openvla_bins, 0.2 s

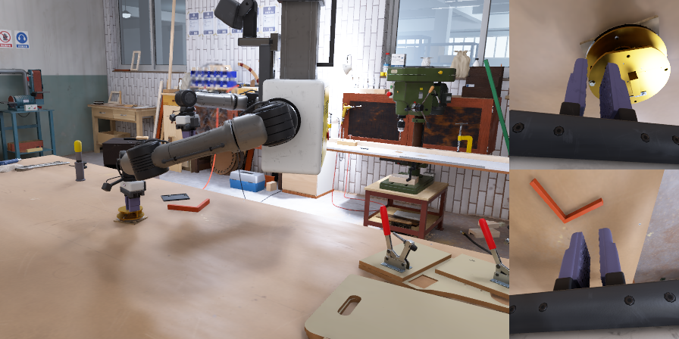R -274 -124 1867, 6 98 18, 53 -18 83, 14. L -442 136 1615, -2 98 22, -62 -18 76, 17. Base. Camera 557, 1 -98 -22

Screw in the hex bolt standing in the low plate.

128 128 128 128 128 128 38 128 128 128 128 122 127 39 128 128 128
